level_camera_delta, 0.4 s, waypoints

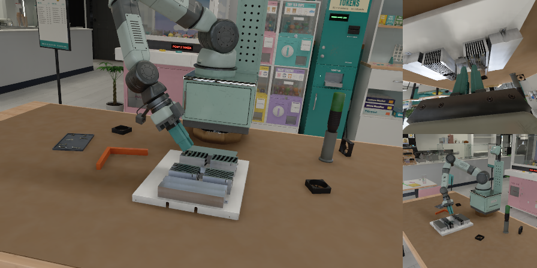R -19 335 859, 60 79 -16, 26 0 97, 11. Camera 428, 2 33 94, 100 -7 0

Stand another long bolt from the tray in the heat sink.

R425492504518554532500
